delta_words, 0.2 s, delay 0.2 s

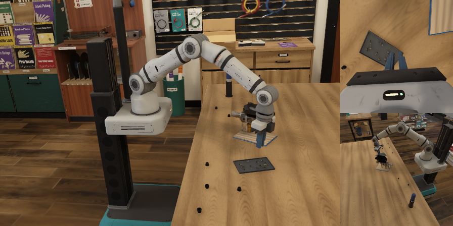R 332 684 1270, -8 99 8, 71 0 70, 11. Base. Camera 758, -3 38 93, 100 7 0

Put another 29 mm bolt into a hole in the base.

R right 2 down 33 near 16 tipnear 5 cw 10 tipright 5
